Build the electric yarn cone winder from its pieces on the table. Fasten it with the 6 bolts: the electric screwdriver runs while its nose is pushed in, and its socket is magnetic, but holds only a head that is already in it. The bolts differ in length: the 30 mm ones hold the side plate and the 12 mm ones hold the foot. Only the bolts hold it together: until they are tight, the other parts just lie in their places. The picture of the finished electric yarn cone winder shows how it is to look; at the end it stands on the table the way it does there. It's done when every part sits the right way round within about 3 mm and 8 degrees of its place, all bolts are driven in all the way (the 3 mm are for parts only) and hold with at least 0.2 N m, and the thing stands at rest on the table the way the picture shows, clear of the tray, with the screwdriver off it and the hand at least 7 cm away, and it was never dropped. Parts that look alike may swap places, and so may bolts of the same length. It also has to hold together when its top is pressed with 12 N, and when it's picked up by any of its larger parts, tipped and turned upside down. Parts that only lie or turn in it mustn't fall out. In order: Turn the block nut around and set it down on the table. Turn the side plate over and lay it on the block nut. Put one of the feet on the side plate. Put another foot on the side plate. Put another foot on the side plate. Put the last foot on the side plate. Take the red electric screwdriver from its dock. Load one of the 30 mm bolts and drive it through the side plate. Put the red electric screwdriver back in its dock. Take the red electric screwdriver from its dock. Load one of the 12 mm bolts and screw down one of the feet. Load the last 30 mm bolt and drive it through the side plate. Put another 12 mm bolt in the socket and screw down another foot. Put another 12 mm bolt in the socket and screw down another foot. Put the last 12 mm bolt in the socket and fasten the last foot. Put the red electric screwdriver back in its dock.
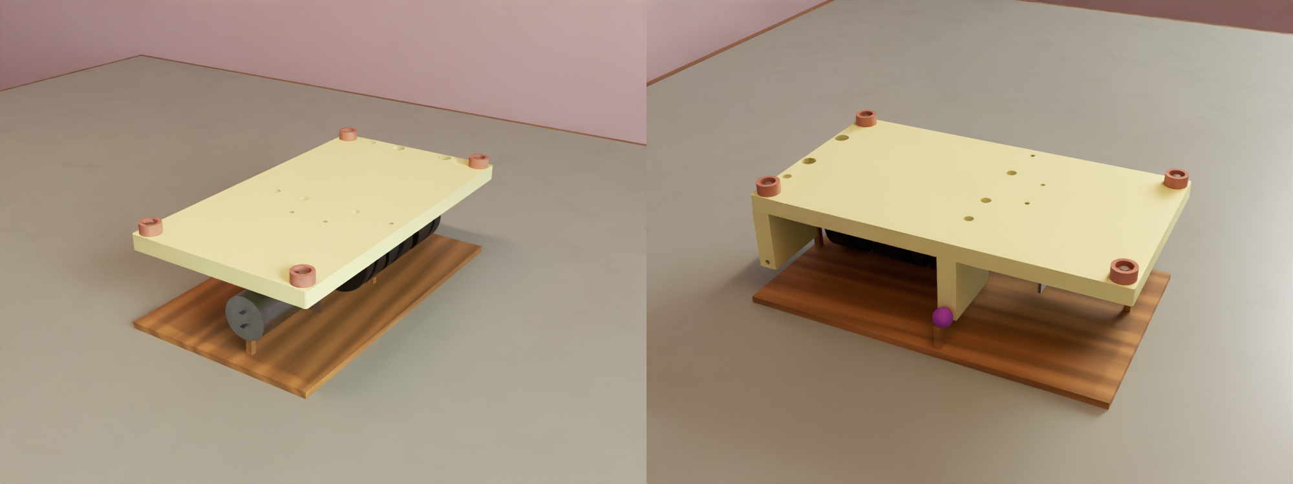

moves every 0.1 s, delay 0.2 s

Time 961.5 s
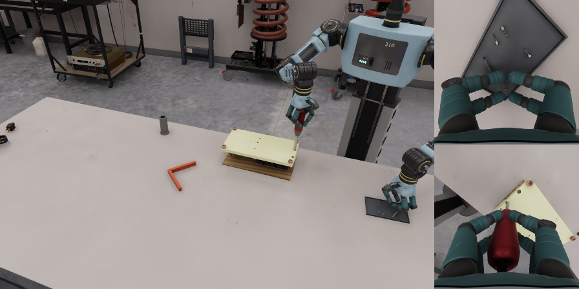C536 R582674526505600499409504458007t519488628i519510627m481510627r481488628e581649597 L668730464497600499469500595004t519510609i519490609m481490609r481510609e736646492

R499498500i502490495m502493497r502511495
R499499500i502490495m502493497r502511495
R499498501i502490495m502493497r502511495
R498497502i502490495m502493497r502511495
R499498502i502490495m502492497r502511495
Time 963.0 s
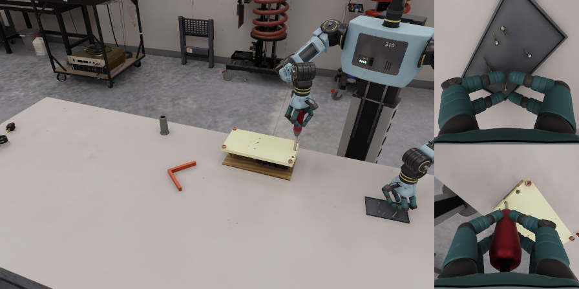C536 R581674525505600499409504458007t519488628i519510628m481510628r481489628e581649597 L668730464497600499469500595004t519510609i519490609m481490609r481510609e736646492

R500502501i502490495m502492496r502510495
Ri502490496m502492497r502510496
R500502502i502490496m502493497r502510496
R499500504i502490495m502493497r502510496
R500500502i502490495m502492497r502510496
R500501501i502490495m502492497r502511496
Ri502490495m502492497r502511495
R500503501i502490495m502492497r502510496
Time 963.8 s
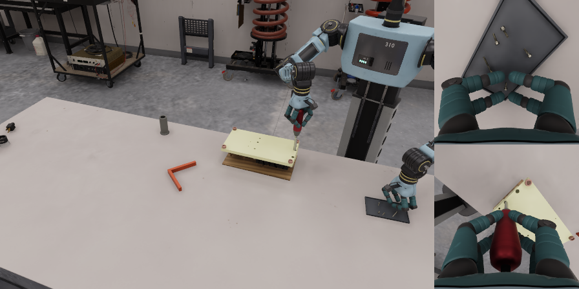C536 R581674525505600498409504458007t519488628i519510627m481510628r481489628e581649597 L668730464497600499469500595004t519510609i519490609m481490609r481510609e736646492

R500503501i502490495m502492497r502510496
R500502502i502490495m502492497r502510496
R500501504i502490495m502492497r502510496
R500500503i502490495m502492497r502510496
R500501502i502490495m502492497r502510496
Ri502490495m502492496r502510495
R500502501i502490495m502492496r502511495
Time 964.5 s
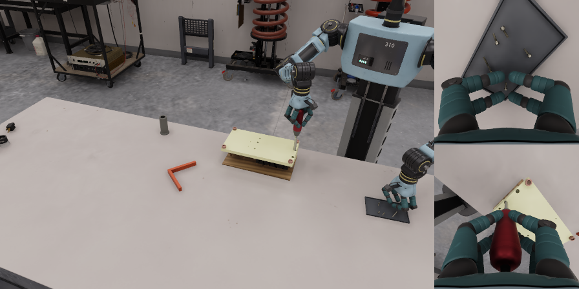C536 R581675526505600498409504458006t519488628i519510627m481510628r481488628e581649597 L668730464497600499469500595004t519510609i519490609m481490609r481510609e736646492

Ri502490496m502492497r502510496
R500501503i502490496m502493497r502510496
R500500504i502490496m502492497r502510496
R500500503i502490495m502492497r502510496
R500501502i502490495m503492496r502511495
R500502501i502490495m503492496r502511495
Ri502490495m503492496r502511495
R500503501i502490496m503492497r502510496
R500502503i502490496m503492497r502510496
R501500505i502490496m503492497r502510496
R500500502i502490495m503492496r502511495
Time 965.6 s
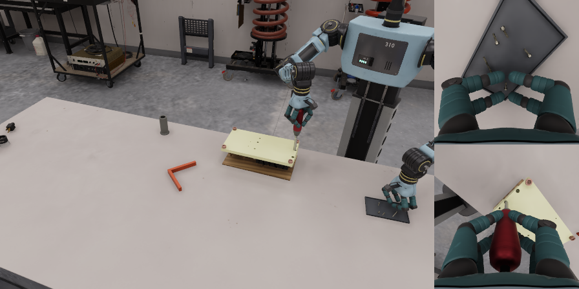C536 R581675526505600498409504458006t519488628i519510627m481510628r481488628e580649597 L668730464497600499469500595004t519510609i519490609m481490609r481510609e736646492

R499501500i502490495m503492496r502511495
R499502500i502490495m503492496r502511495
Ri502490496m503493497r502511496
R500502501i502490496m503492497r502510496
R500501502i502490496m503492497r502510496
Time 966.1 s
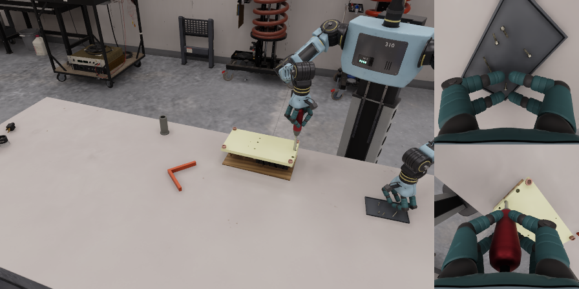C536 R581675526505600498409504458006t519488628i519510627m481510628r481488628e580649597 L668730464497600499469500595004t519510609i519490609m481490609r481510609e736646492

R501500503i502490495m503492497r502510495
Ri502490495m503492496r502510495
R501501502i502490495m503492496r502510495
R500502502i502490496m503492497r502510496
Ri502490496m503492497r502511496
R500503502i502490496m503493497r502510496
R501502502i502490496m503492497r503511496
R502501503i502490495m503492496r503511495
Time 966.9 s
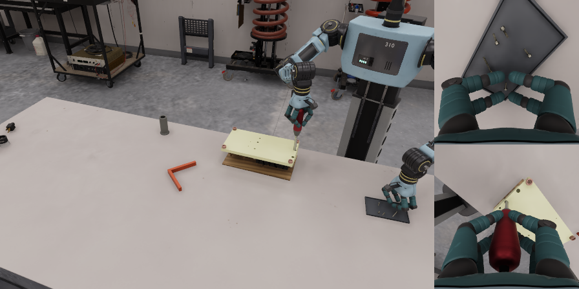C536 R581675526505600498409504458006t519488628i519510627m481510628r481488628e580649598 L668730464497600499469500595004t519510609i519490609m481490609r481510609e736646492

R500500502i502490495m503492496r503511495
R499501502i502490495m503492496r503511495
Ri502491496m503492497r503510495
R499502502i502491496m503492497r503510495
R500502502i502491496m503492497r503510495
R501501502i502490496m503492497r503511496
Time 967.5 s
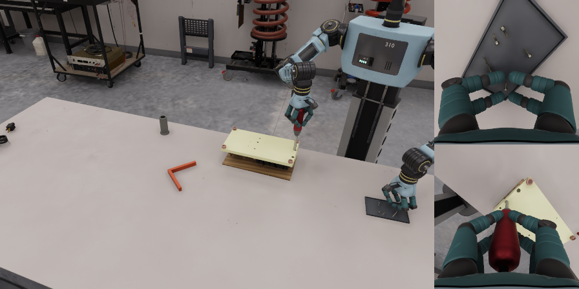C536 R581675526505600498409504458006t519488628i519510627m481510628r481488628e580650598 L668730464497600499469500595004t519510609i519490609m481490609r481510609e736646492

Ri502490496m503492497r503511496
Ri502491496m503492497r503511496
Ri502490496m503492497r503511495
Ri502490496m503492497r503511495
Ri502490496m503492497r503511495
Ri502490496m503492497r503510495
Ri502490495m503492496r503511495
Ri502490495m503492496r503511495
Ri502490496m503492496r503510495
Ri502491496m503492497r503510495
Ri503491496m503492497r503510495
Ri502490496m503492497r503511495
Ri502490496m503492497r503511495
Ri503491496m503492497r503511495
Ri503491496m503492497r503511495
Ri503490496m503492497r503511495
Ri503490496m503492497r503511495
Ri503490496m503492496r503511495
Ri503490496m503492496r503511495
Ri503490496m503492496r503511495
Ri503491496m503492497r503511495
Ri503491496m503492497r503511495
Ri503491496m503492497r503511495
Ri503490496m503492497r503511495
Ri503490496m503492497r503511495
Ri503490496m503492497r503511495
Ri503491496m503492496r503511495
Ri503491496m503492496r503511495
Ri503490496m503492497r503511495
R500500502i503490496m503492497r503511495
R500499502i503490496m503492497r503511495
R500498502i503491496m503492497r503511495
Ri503490496m503492497r503511495
Ri503490496m503492497r503511495
Ri503490496m503492496r503511495
Ri503490496m503492496r503511495
Ri503490496m503492496r503511495
Ri503490496m503492497r503511495
Ri503490496m503492497r503511495
Ri503490496m503492497r503511495
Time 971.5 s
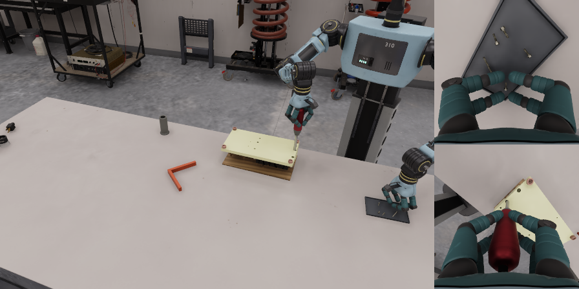C536 R581674526505600498409504458007t519488628i519510628m481510628r481488628e580650598 L668730464497600499469500595004t519510609i519490609m481490609r481510609e736646492

Ri503490495m503492496r503511495
Ri503490495m503492496r503511495
Ri503490495m503492496r503511495
Ri503491496m503492496r503511495
Ri503491496m503492497r503511495
Ri503490496m503492497r503511495
Ri503490496m503492497r503511495
Ri503490496m503492496r503511495
Ri503490496m503492496r503511495
Ri503490496m503492496r503511495
Ri503490495m503492496r503511495
Ri503490495m503492496r503511495
Ri503490495m503492496r503511495
Ri503491496m503492497r503511495
Ri503491496m503492497r503511495
Ri503491496m503492497r503511495
Ri503490496m503492496r503511495
Ri503490496m503492496r503511495
Ri503490496m503492496r503511495
Ri503490496m503492497r503511495
Ri503490496m503492497r503511495
Ri503490496m503492497r503511495
Ri503490495m503492496r503511495
Ri503490495m503492496r503511495
Ri503490495m503492496r503511495
Ri503491496m503492496r503511495
Ri503491496m503492496r503511495
Ri503491496m503492496r503511495
Ri503490496m503492497r503511495
Ri503490496m503492497r503511495
Ri503490496m503492497r503511495
R500500501i503490496m503492496r503511495
R499502501i503490496m503492496r503511495
R500504501i503490495m503492496r503511495
R500505501i503490496m503492497r503511495
Ri503491496m503492497r503511495
R501504501i503491496m503492497r503511495
R501504502i503491496m503492496r503511495
R501505502i503491496m503492496r503510495
Ri503491496m503492496r503510495
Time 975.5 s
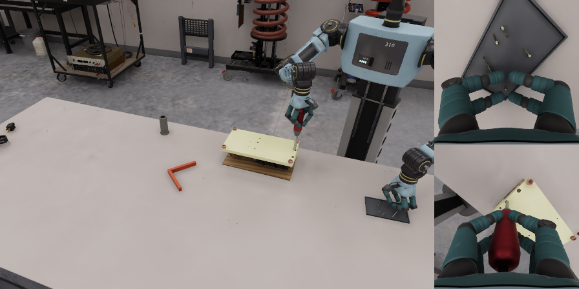C536 R582675526505600498409504458006t519488628i519510627m481510628r481489628e581650598 L668730464497600499469500595004t519510609i519490609m481490609r481510609e736646492

R499504503i503491496m503492497r503510495
R499504503i503491496m503492497r503511495
R498505502i503491496m503493497r503511496
Ri503491497m503492497r503511496
R498505501i503491497m503492497r503510496
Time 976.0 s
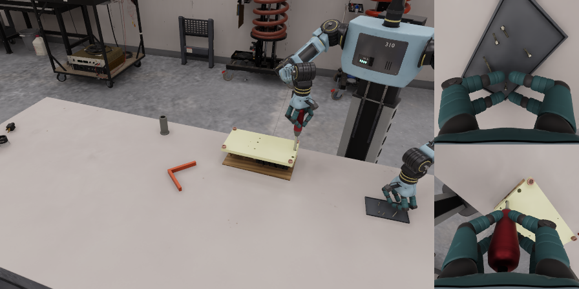C536 R582675527505600498409504458006t519488628i519510627m481510628r481488628e581650598 L668730464497600499469500595004t519510609i519490609m481490609r481510609e736646492

Ri503491496m503492497r503511495
R499505500i503491496m503492497r503511495
Ri503491496m503492497r503510495
R501505501i503491496m503492497r503510496
Ri503491496m503492497r503510496
R501506502i503491496m503492497r503510496
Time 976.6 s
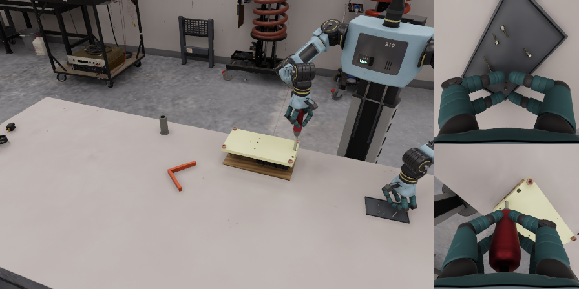C536 R581676526505600498409504458006t519488628i519510627m481510628r481489628e581650598 L668730464497600499469500595004t519510609i519490609m481490609r481510609e736646492

Ri503491496m503492497r503510496
R499505502i503491497m503492497r503510496
R499505502i503491497m503492497r503510496
Ri503491497m503492497r503510496
Ri503491496m503492497r503510496
R500506502i503491496m503492497r503510496
Ri503491496m503492497r503510496
